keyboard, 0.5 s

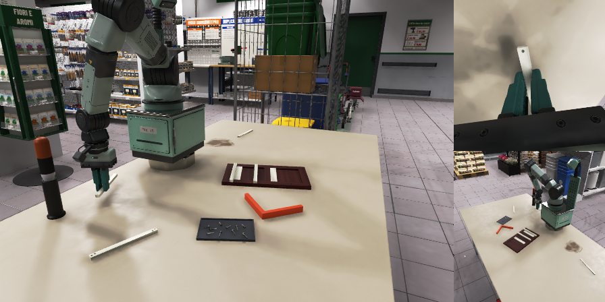R -399 414 869, 0 100 -1, -100 0 -2, 11. Camera 450, 0 32 95, 100 0 0

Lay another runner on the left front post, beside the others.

> d103 r33 s28 e1 l7 x11
